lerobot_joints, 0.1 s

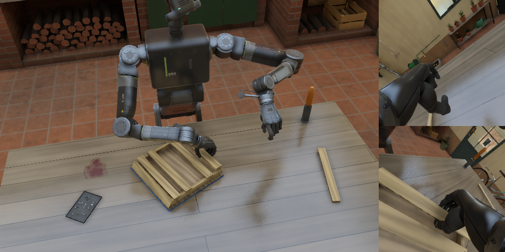R joints 45 15 -64 93 76 -78 -56, 332 58 62, 0 0 -100, -48 88 0, 30, tips 16 23 124, 21 68 126, 4 68 125, -12 68 121, -28 64 109. L joints 54 70 -49 124 43 -67 53, 487 303 273, 26 0 -97, -97 0 -26, 30, tips 16 -16 107, 16 -79 107, 6 -43 74, -10 -40 66, -21 -39 60. Torso joints 323. Base. Camera 1568 -158 1415, -73 9 -68, 16 99 -4
{"right_j1.pos": 45.4, "right_j2.pos": 14.8, "right_j3.pos": -64.2, "right_j4.pos": 92.6, "right_j5.pos": 76.3, "right_j6.pos": -78.3, "right_j7.pos": -55.8, "right_grip.pos": 31, "right_thumb_x.pos": 15.7, "right_thumb_y.pos": 23.1, "right_thumb_z.pos": 124.5, "right_index_x.pos": 21.0, "right_index_y.pos": 68.2, "right_index_z.pos": 125.6, "right_middle_x.pos": 3.7, "right_middle_y.pos": 68.4, "right_middle_z.pos": 125.3, "right_ring_x.pos": -12.1, "right_ring_y.pos": 68.3, "right_ring_z.pos": 121.2, "right_little_x.pos": -27.9, "right_little_y.pos": 64.0, "right_little_z.pos": 108.9, "left_j1.pos": 54.5, "left_j2.pos": 70.4, "left_j3.pos": -49.3, "left_j4.pos": 124.0, "left_j5.pos": 43.1, "left_j6.pos": -67.0, "left_j7.pos": 53.5, "left_grip.pos": 32, "left_thumb_x.pos": 15.9, "left_thumb_y.pos": -15.6, "left_thumb_z.pos": 107.0, "left_index_x.pos": 16.2, "left_index_y.pos": -78.6, "left_index_z.pos": 107.3, "left_middle_x.pos": 6.0, "left_middle_y.pos": -43.4, "left_middle_z.pos": 73.8, "left_ring_x.pos": -9.9, "left_ring_y.pos": -40.4, "left_ring_z.pos": 66.1, "left_little_x.pos": -21.2, "left_little_y.pos": -38.7, "left_little_z.pos": 59.9, "t1.pos": 323.4, "forward.pos": 0.0, "left.pos": 0.0, "turn_left.pos": 0.0}

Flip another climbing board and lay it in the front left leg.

{"right_j1.pos": 45.2, "right_j2.pos": 14.8, "right_j3.pos": -64.3, "right_j4.pos": 92.1, "right_j5.pos": 76.1, "right_j6.pos": -78.0, "right_j7.pos": -56.2, "right_grip.pos": 16, "right_thumb_x.pos": 16.5, "right_thumb_y.pos": 38.5, "right_thumb_z.pos": 120.6, "right_index_x.pos": 21.0, "right_index_y.pos": 59.4, "right_index_z.pos": 123.7, "right_middle_x.pos": 4.1, "right_middle_y.pos": 64.5, "right_middle_z.pos": 123.8, "right_ring_x.pos": -12.6, "right_ring_y.pos": 67.3, "right_ring_z.pos": 121.3, "right_little_x.pos": -27.8, "right_little_y.pos": 64.0, "right_little_z.pos": 108.9, "left_j1.pos": 54.4, "left_j2.pos": 70.4, "left_j3.pos": -49.3, "left_j4.pos": 124.0, "left_j5.pos": 43.1, "left_j6.pos": -67.0, "left_j7.pos": 53.5, "left_grip.pos": 31, "left_thumb_x.pos": 16.1, "left_thumb_y.pos": -16.0, "left_thumb_z.pos": 106.7, "left_index_x.pos": 16.2, "left_index_y.pos": -78.4, "left_index_z.pos": 107.2, "left_middle_x.pos": 6.0, "left_middle_y.pos": -43.2, "left_middle_z.pos": 73.0, "left_ring_x.pos": -9.9, "left_ring_y.pos": -40.5, "left_ring_z.pos": 65.4, "left_little_x.pos": -21.1, "left_little_y.pos": -38.6, "left_little_z.pos": 59.9, "t1.pos": 323.4, "forward.pos": 0.0, "left.pos": 0.1, "turn_left.pos": 0.0}
